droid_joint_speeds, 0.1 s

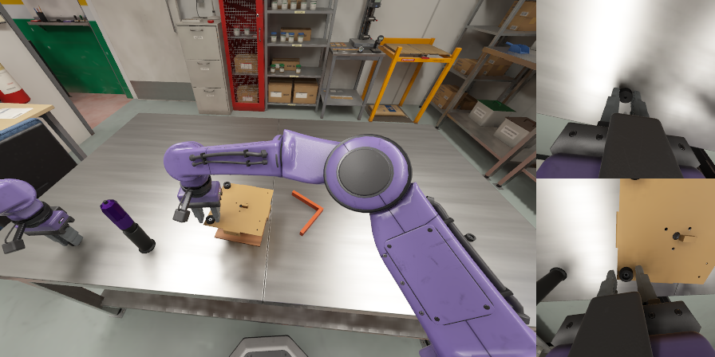R joints 121 -17 59 66 -20 -85 91, 457 151 113, 0 0 -100, 0 -100 0, 36. L joints 147 72 8 79 -46 -81 14, 453 595 22, 0 0 -100, 0 -100 0, 23. Torso joints 629. Base. Head -3 45. Camera 132 -3 587, 71 -3 -71, -5 -100 0

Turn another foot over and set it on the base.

[0.27, 0.70, 0.17, 0.85, -0.24, 0.65, -0.17, 0.62, 1.28, 0.27, -0.66, 0.36, -0.04, -0.66, 0.40, 1.00, 0.016, 0.000, 0.000, 0.00, 0.00, 0.00]
